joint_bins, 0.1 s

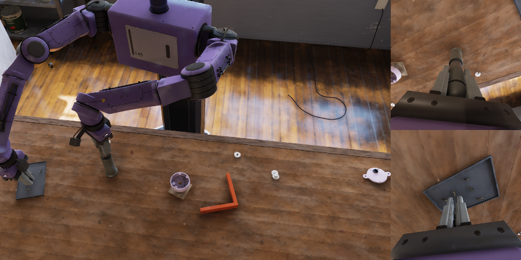R joints 97 22 39 45 -14 -77 -79, 646 -279 792, -4 17 -98, -97 -25 0, 8. L joints 109 8 69 83 -41 -91 -105, 493 -32 922, -1 0 -100, -35 -94 0, 31. Torso joints 700. Base. Camera 1048 521 1923, -58 -22 -79, -36 93 0

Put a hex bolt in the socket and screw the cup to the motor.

126 127 128 126 128 129 127 24 128 128 128 128 128 128 128 3 128 128 128 128
